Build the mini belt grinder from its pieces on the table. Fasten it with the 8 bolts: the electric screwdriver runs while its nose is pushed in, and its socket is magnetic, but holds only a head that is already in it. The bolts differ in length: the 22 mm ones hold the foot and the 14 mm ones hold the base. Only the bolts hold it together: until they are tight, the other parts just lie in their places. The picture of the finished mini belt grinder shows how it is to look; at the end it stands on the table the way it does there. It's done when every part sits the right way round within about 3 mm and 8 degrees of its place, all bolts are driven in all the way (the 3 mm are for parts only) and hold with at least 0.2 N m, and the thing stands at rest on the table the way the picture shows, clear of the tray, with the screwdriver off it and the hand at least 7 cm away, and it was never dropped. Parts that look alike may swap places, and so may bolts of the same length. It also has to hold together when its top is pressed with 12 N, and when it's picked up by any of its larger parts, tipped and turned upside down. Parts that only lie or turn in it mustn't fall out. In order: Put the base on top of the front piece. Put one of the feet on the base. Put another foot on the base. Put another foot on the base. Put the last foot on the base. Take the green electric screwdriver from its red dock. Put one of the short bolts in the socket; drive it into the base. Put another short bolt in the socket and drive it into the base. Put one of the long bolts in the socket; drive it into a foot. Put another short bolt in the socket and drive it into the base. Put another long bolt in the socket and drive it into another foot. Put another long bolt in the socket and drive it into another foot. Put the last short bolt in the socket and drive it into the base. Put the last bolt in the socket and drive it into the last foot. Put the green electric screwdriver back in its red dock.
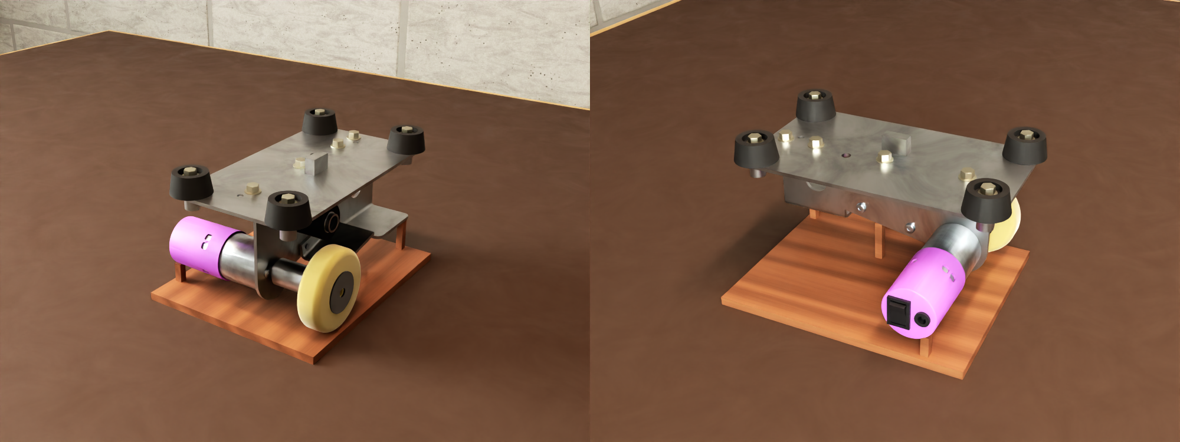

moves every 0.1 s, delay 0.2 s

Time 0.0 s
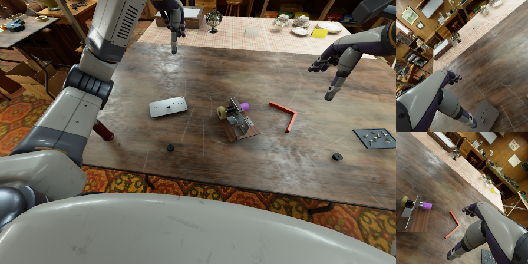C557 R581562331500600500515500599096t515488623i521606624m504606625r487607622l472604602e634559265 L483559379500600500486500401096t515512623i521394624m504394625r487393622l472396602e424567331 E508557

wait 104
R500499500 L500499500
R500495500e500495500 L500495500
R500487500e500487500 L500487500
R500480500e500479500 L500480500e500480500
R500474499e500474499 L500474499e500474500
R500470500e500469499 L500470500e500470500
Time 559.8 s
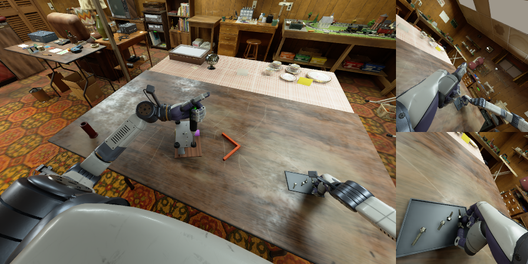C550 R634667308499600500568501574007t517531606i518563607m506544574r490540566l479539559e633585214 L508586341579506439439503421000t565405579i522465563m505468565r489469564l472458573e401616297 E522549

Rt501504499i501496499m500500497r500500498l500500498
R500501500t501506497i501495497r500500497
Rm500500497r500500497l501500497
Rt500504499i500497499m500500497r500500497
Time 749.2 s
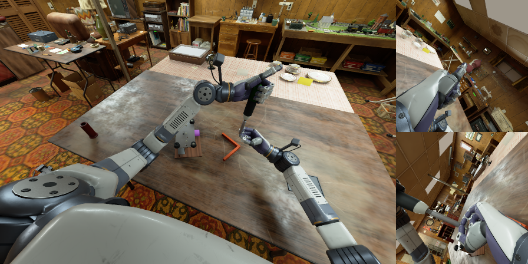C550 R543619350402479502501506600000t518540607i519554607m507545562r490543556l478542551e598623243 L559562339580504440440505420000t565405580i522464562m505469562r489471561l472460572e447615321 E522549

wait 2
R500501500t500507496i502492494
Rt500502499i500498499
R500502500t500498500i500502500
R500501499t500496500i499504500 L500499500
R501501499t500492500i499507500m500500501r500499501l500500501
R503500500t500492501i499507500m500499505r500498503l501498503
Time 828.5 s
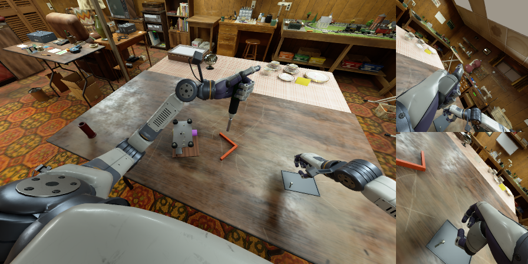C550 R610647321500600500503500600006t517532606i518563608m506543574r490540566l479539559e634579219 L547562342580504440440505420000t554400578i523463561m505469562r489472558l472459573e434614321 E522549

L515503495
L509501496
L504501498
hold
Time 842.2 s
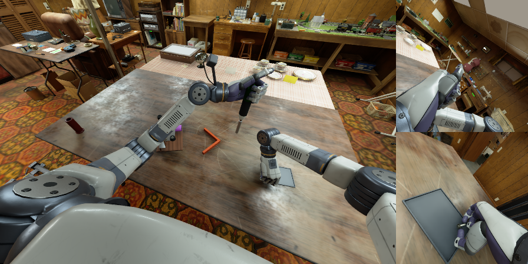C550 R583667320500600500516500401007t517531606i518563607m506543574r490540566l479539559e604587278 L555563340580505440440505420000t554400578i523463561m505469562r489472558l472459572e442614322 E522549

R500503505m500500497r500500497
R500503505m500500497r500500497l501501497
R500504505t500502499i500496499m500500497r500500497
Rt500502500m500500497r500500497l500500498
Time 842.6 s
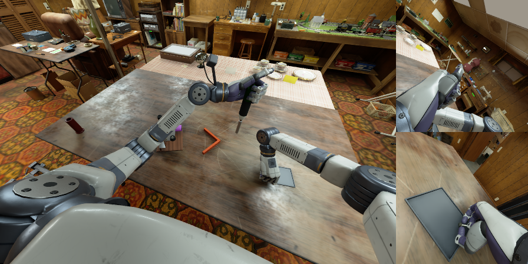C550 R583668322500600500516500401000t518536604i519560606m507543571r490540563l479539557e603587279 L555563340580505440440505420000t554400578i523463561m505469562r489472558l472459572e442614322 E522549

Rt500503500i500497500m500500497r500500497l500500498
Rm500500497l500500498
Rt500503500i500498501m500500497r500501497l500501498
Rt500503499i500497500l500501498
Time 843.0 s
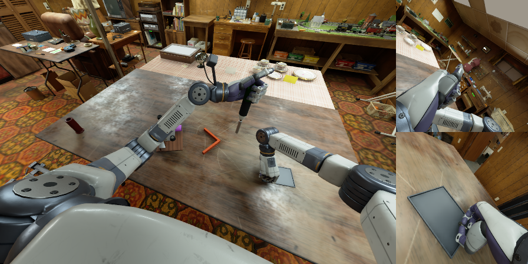C550 R583668323500600500516500401000t518538604i519556605m507543567r490540559l479540554e602588279 L555563340580505440440505420000t554400578i523463561m505469562r489472558l472459572e442614322 E522549

Rt500503499m500501498
Rt500503499i500497500r499501499l500501499
hold
R500501501t500503499i500496499m500501499r499502499
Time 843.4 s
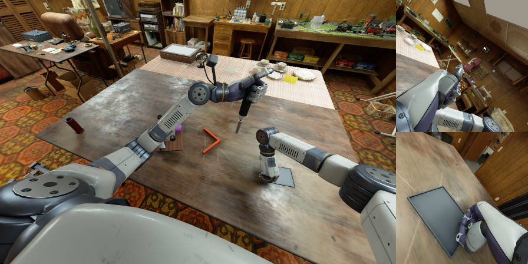C550 R583668323500600501516501401000t518539604i519555605m507544564r491541557l479541551e602587279 L555563340580505440440505420000t554400578i523463561m505469562r489472558l472459572e442614322 E522549

R500499501t500504499
R500497500i501496499
R501494500
R501490499t501504498i501495498
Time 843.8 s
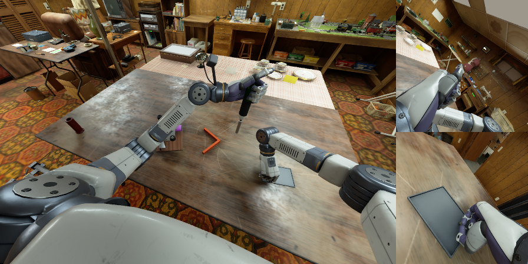C550 R583668323500600501516501401000t518540605i519555606m507545563r490543556l478541551e602587279 L555563340580505440440505420000t554400578i523463561m505469562r489472558l472459572e442614322 E522549

R500487499
R500490499t501504498
Ri501495497
R500499500
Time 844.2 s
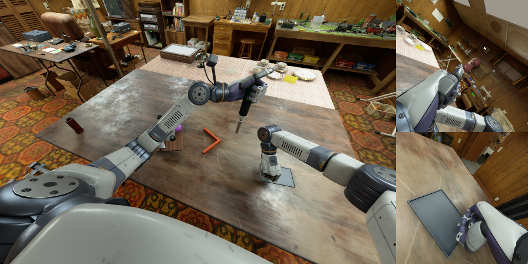C550 R583664322500600501516501401000t518540605i519554607m507545563r490543556l478541551e604586279 L555563340580505440440505420000t554400578i523463561m505469562r489472558l472459572e442614322 E522549

hold
hold
R500499500t501506497i501493496
R500495500t501510495i502490494
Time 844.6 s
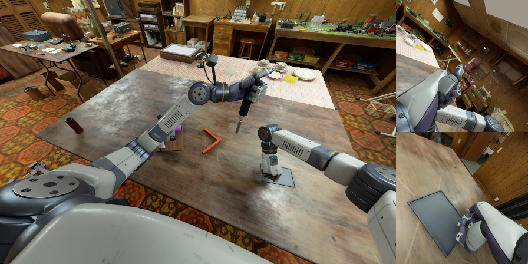C550 R583663322500600501516501401000t518540605i519554607m507545563r490543556l478541551e604585279 L555563340580505440440505420000t554400578i523463561m505469562r489472558l472459572e442614322 E522549

R499492500
Rt501511494i502489493
R500498500
hold
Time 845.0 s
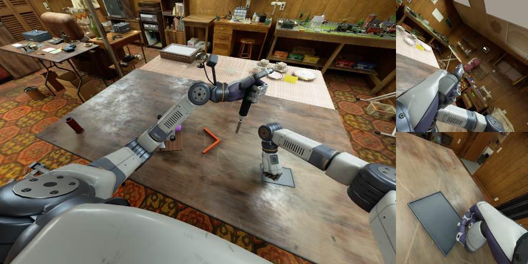C550 R583661322500600501516501401000t518541605i519554607m507545563r490543556l478541551e605584278 L555563340580505440440505420000t554400578i523463561m505469562r489472558l472459572e442614322 E522549

hold
hold
Rt501510494
R500500499500501500500
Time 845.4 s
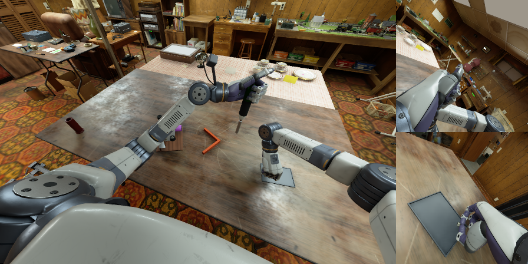C550 R583661322500600501516501401000t518541605i521554607m507545563r490543556l478541551e605584278 L555563340580505440440505420000t554400578i523463561m505469562r489472558l472459572e442614322 E522549

R499499500500504500500
R498497501500507499500
R497495502500511499500t502510495
R496494503500514499500i501489492
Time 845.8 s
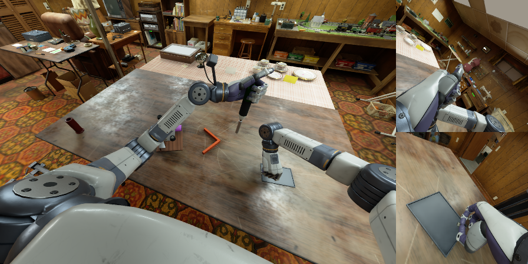C550 R583661323500600501512501401000t518541605i521554607m507545563r490543556l478541551e605584278 L555563340580505440440505420000t554400578i523463561m505469562r489472558l472459572e442614322 E522549

R496493503499517499500
R495493503499518498500
R495492503500519498500
R495492502500519498500e504497498
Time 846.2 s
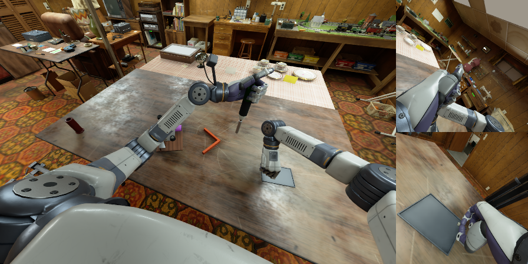C550 R581658324502600500491500400000t518541605i519554607m507545563r490543556l478541551e604585279 L555563340580505440440505420000t554400578i523463561m505469562r489472558l472459572e442614322 E522549

R496492502500520499500
R495491502500519499500
R494491503499519498500
R493491503498519497500
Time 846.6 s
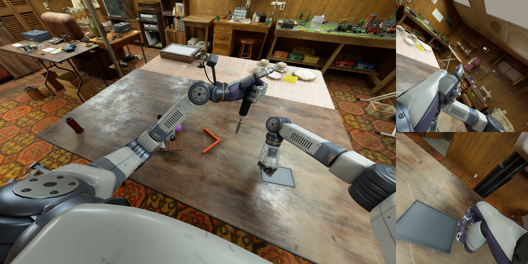C550 R579655325504600499464500407000t518541605i519554607m507545563r490543556l478541551e606584278 L555563340580505440440505420000t554400578i523463561m505469562r489472558l472459572e442614322 E522549

R493492504497519497500
R493492505497519497500
R494492505497519497500
R494492505497518497500
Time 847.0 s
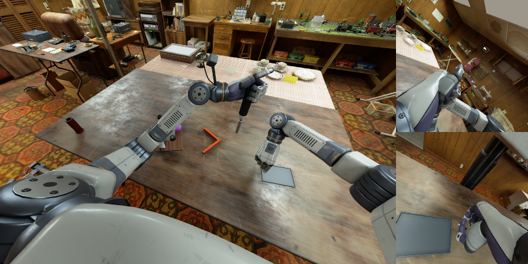C550 R577651326508600494440500420000t518541605i519554607m507545563r490543556l478541551e606584277 L555563340580505440440505420000t554400578i523463561m505469562r489472558l472459572e442614322 E522549

R494492505497518497500e502496500
R493492505497519497500
R494491505497519497500
R494491504496518497500
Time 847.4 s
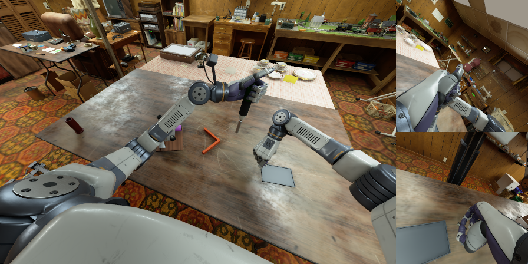C550 R574648328509599487421500438000t518541605i519554607m507545563r490543556l478541551e606584277 L555563340580505440440505420000t554400578i523463561m505469562r489472558l472459572e442614322 E522549

R493492505495518498500
R493492506494518498500
R493493506494518498500
R493493506493518499500i503488491
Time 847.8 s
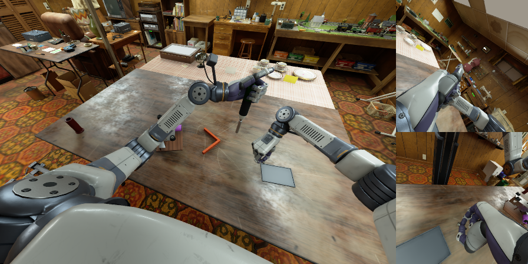C550 R571644330509597478408499461000t518541605i519554607m507545563r490543556l478541551e607583277 L555563340580505440440505420000t554400578i523463561m505469562r489472558l472459572e442614322 E522549

R493493505493518499500
R493492505493518499500e501497500
R494492505493518499500t502509496
R494492505493518499500
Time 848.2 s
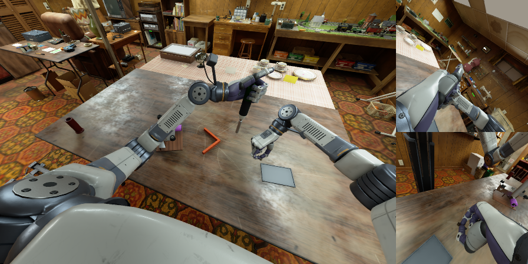C550 R568641332503594467401499486000t518541605i519554607m507545563r490543556l478541551e606583278 L555563340580505440440505420000t554400578i523463561m505469562r489472558l472459572e442614322 E522549

R494493505493518500500
R494492505493518500500t501509496
R494493505492517502500
R493493506492517503500
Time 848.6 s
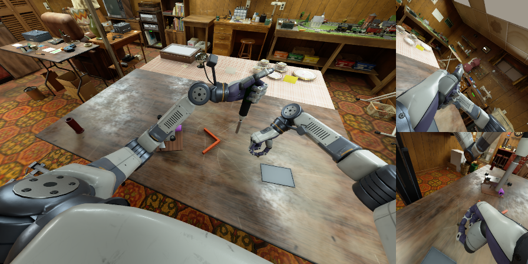C550 R565638334494590458401499512000t519541605i519554607m507545563r490543556l478541551e607583277 L555563340580505440440505420000t554400578i523463561m505469562r489472558l472459572e442614322 E522549

R493494506492517504500
R494493505492517504500e504500496
R495493505492516505500
R495493505492517504500
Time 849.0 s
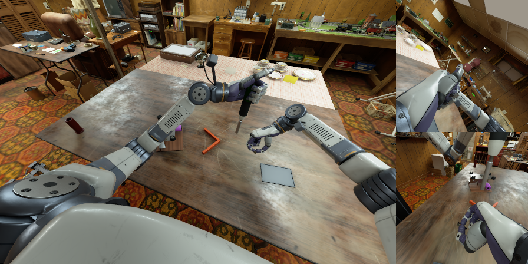C550 R562635336479584450407498536000t519541605i519554607m507545563r490543556l478541551e608584275 L555563340580505440440505420000t554400578i523463561m505469562r489472558l472459572e442614322 E522549

R495494504491517504500
R495493504492517505500
R494494504492517505500
R494493504492517506500
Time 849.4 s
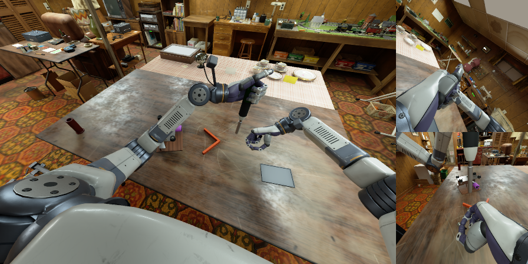C550 R559632338462576448418498557000t519541605i519554607m507545563r490543556l478541551e610586273 L555564340580505440440505420000t554400578i523463561m505469562r489472558l472459572e442614321 E522549

R494494504493516507500
R495496504494516508500e509506486
R494496504495516509500
R494497504495516510500i503488490
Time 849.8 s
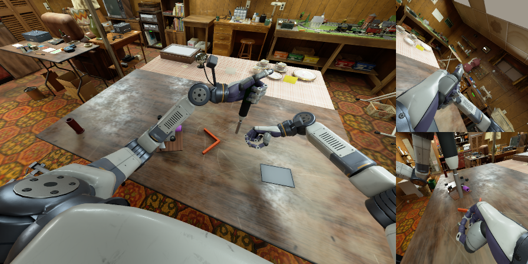C550 R556630340444567451434499575000t519541605i519554607m507545563r490543556l478541551e613588268 L555564340580505440440505420000t554400578i523463561m505469562r489472558l472459572e442614322 E522549

R494497503495516511500
R495498503495516510500
R494498503495516510500
R494498503495515510500
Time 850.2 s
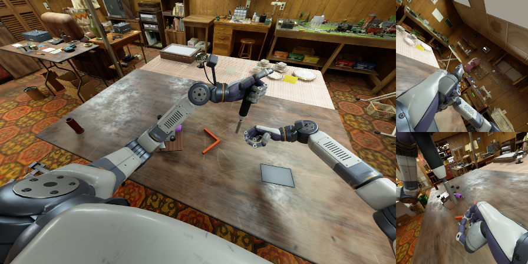C550 R553627342425554462453497588000t519541605i519554607m507545563r490543556l478541551e616592262 L555563340580505440440505420000t554400578i523463561m505469562r489472558l472459572e442614322 E522549

R493497502495515511500
R494497501495516511500e506509482
R492498502496514512500
R491500503496512514500
